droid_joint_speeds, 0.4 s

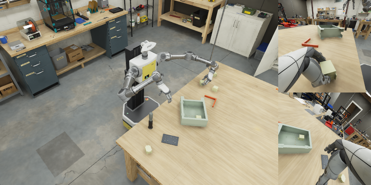R joints 74 73 -30 104 -103 99 -137, 576 -276 309, 0 0 -100, 100 0 0, 104, tips 9 -10 133, 25 112 135, 7 113 135, -11 113 131. L joints 40 72 -29 72 126 -88 -33, 568 469 34, -43 -38 -82, -66 75 0, 41, tips 14 -23 134, 26 -80 136, 7 -80 135, -12 -46 60. Torso joints 551. Base. Camera 1325 -1341 1554, -53 51 -68, 71 71 -1

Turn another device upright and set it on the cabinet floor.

[0.00, 0.00, 0.00, 0.00, 0.00, 0.00, 0.00, 0.00, 0.000, 0.000, 0.000, 0.000, 0.000, 0.000, 0.000, 0.000, 0.000, 0.000, 0.000, 0.000, 0.04, 0.07, 0.03, 0.34, -0.14, 0.08, -0.10, 0.75, 0.000, 0.000, 0.000, 0.000, 0.000, 0.000, 0.000, 0.000, 0.000, 0.000, 0.000, 0.000, 0.000, 0.000, 0.000, 0.000]
